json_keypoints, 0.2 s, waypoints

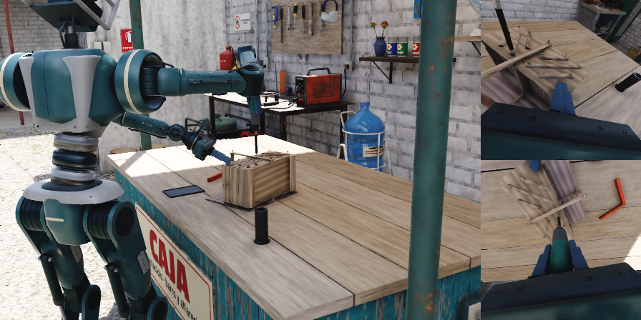R 557 -377 330, 14 -10 -99, 58 82 0, 32. L 421 -312 169, 12 -87 -47, -99 -13 -1, 0. Base. Camera -1197 -972 599, 91 34 -24, 35 -94 -3
{"right": {"points": [540.3, -365.2, 448.6, 541.6, -398.7, 330.5, 571.6, -356.2, 330.3]}, "left": {"points": [406.8, -207.0, 224.8, 411.4, -313.3, 168.4, 431.2, -310.7, 168.6]}, "base": [0.0, 0.0, 0.000]}

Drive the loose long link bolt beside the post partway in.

{"right": {"points": [540.4, -364.4, 448.5, 551.3, -385.7, 330.4, 562.8, -369.4, 330.3]}, "left": {"points": [407.4, -207.1, 225.2, 411.0, -313.3, 168.4, 430.8, -310.8, 168.6]}, "base": [-0.3, -0.4, 0.000]}
